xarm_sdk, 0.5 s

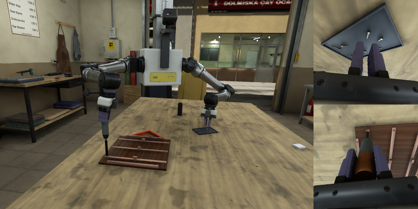R 597 -435 968, -6 -19 -98, -96 28 1, 30. L 380 233 802, 21 -18 -96, 67 74 1, 12. Base. Camera 1402 -413 1235, -93 26 -25, 26 96 2
right.set_servo_cartesian([597.2, -434.5, 968.2, 179.5, -11.3, -106.1])
right.set_gripper_position(271)
left.set_servo_cartesian([380.2, 232.8, 802.3, 179.6, 16.0, 137.5])
left.set_gripper_position(111)
base.move(0.0, 0.0, 0.0)

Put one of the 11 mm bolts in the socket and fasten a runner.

right.set_servo_cartesian([596.4, -434.6, 969.5, 179.7, -11.4, -106.2])
right.set_gripper_position(2)
left.set_servo_cartesian([379.8, 233.2, 802.4, 179.6, 16.0, 137.5])
base.move(0.0, 0.1, 0.0)
